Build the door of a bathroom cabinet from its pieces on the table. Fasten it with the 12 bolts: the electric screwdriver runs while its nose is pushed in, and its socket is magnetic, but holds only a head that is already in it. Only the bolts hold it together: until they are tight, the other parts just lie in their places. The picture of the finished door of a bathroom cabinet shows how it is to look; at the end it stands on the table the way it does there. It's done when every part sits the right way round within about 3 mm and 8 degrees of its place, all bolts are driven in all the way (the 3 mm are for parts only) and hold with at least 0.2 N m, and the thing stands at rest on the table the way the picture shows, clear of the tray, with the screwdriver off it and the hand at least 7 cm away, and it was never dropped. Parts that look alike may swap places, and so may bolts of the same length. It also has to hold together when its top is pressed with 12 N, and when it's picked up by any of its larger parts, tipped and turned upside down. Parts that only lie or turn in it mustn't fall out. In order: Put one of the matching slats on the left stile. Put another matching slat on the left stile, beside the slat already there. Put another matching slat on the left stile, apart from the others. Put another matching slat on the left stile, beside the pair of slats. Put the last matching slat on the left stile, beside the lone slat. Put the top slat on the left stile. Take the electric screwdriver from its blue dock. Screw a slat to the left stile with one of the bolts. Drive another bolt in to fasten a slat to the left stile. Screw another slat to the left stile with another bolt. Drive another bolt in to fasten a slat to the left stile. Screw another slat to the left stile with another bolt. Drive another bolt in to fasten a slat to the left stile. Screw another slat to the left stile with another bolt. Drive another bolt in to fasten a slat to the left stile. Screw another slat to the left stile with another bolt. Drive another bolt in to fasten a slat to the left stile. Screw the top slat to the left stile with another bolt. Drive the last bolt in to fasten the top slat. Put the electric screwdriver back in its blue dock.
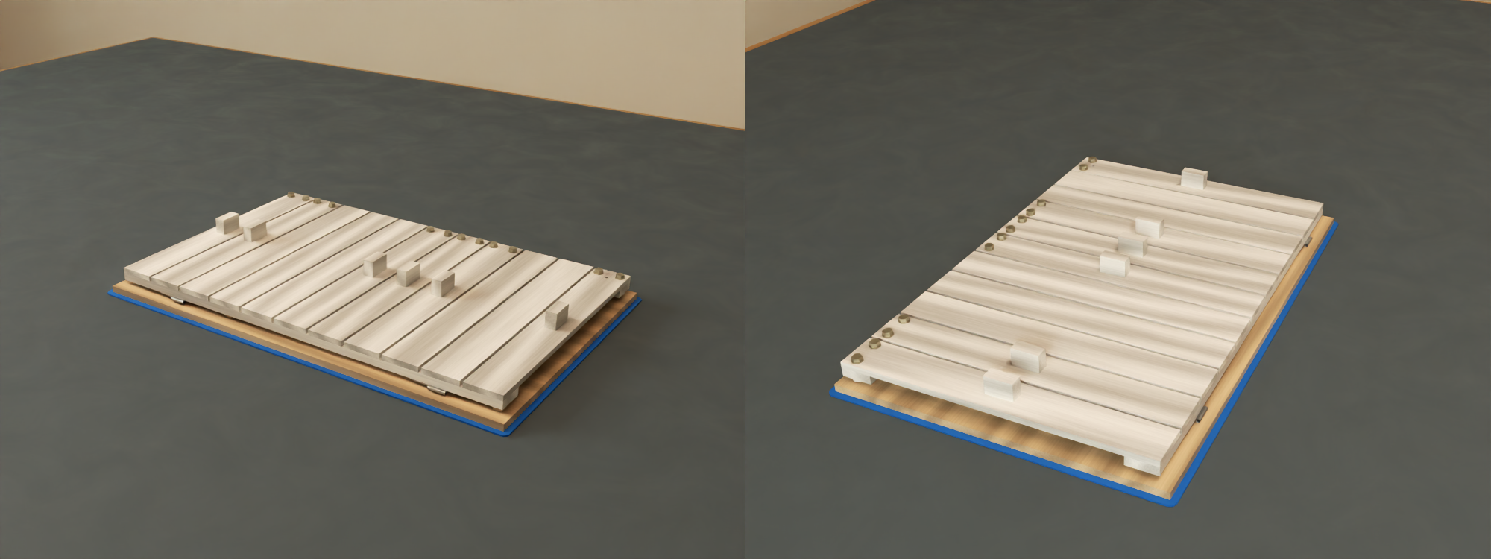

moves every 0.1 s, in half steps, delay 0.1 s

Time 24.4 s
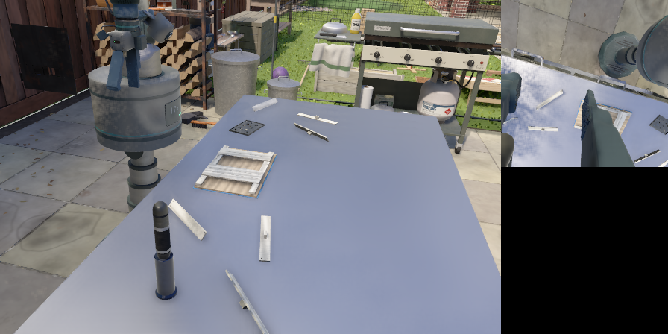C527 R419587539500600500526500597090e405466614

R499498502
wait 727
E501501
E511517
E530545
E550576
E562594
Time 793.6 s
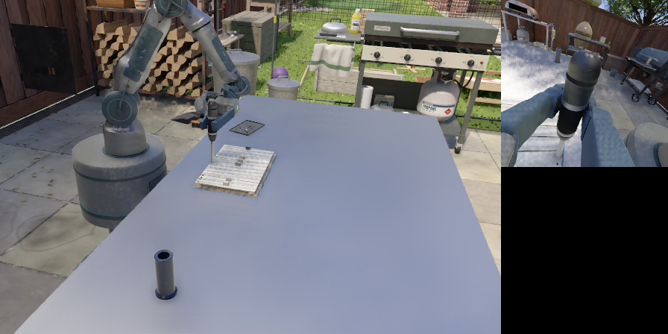C527 R466626567460526412409500542026e435534615

hold
R497506499
hold
hold
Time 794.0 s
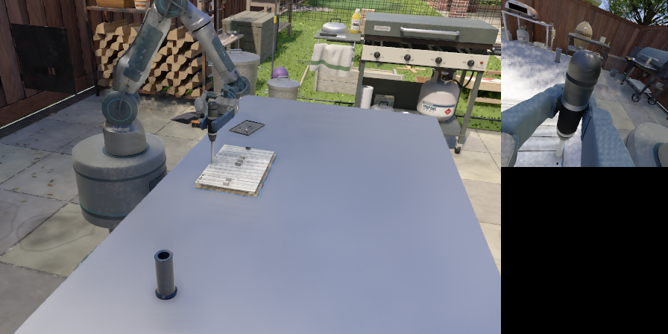C527 R465627567460526412409500542026e435534615

hold
hold
hold
hold
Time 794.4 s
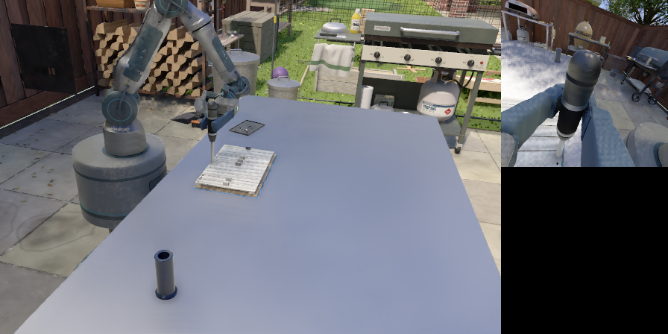C527 R465627567460526412409500542026e435534615

hold
hold
hold
hold
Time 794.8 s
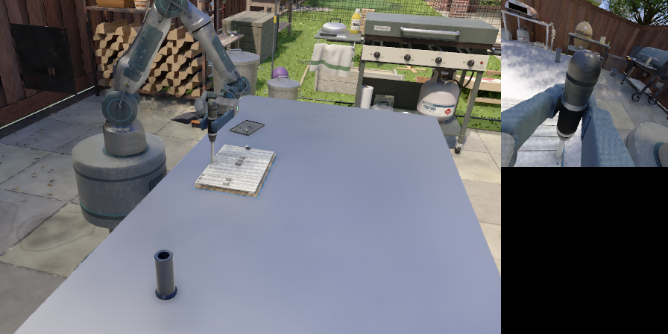C527 R465627567460526412409500542026e435534615

hold
hold
R500504500
hold
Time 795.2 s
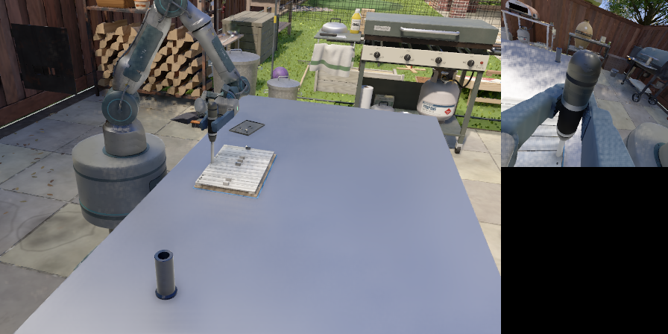C527 R466627567461526412409500541026e435534615

hold
hold
hold
hold
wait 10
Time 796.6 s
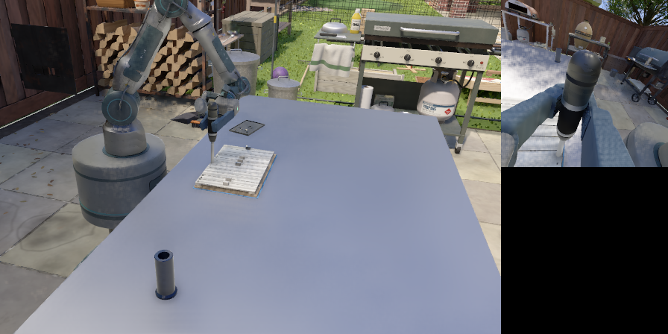C527 R466627567460526412409500542026e436534615

hold
hold
hold
hold
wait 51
